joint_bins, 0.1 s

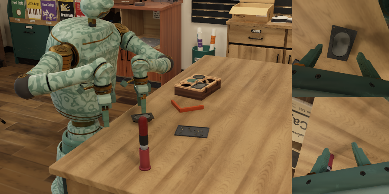R joints 84 78 -61 114 135 -125 39, 438 -403 179, 1 1 -100, -64 77 0, 54. L joints 77 3 -75 103 120 -139 7, 398 -49 90, 0 0 -100, -65 76 0, 84. Torso joints 229. Base. Camera 1280 -1577 855, -45 81 -38, 88 48 -3

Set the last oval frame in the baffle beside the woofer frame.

128 128 128 128 128 128 128 124 123 128 127 127 122 129 125 188 128 128 128 128
